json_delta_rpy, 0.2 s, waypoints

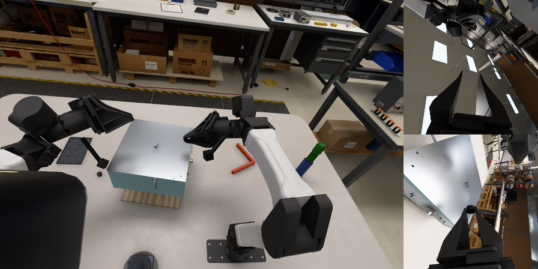R 315 -116 1026, 37 80 -47, 17 44 88, 18. L 305 57 1108, 44 -87 21, 83 30 -47, 34. Camera -126 -86 1497, 70 -11 -71, -4 -99 12

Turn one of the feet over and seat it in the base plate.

{"right": {"position": {"x": -0.3, "y": 38.7, "z": 23.4}, "rotation": {"roll": 9.1, "pitch": 4.6, "yaw": 3.2}, "grip": 0.22}}
